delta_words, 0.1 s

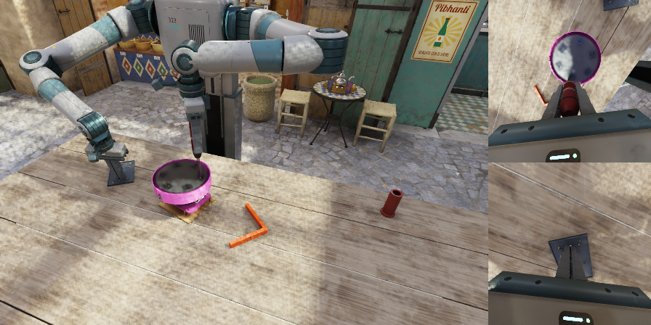R -474 681 829, 2 98 20, -100 0 9, 3. L -134 446 692, 0 100 1, -27 -1 96, 30. Base. Camera 698, 1 59 81, 100 -2 0

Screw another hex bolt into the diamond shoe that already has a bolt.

R down 1 tipaway 0 open 3 L down 2 away 1 tipaway 0 close 11 B500500500
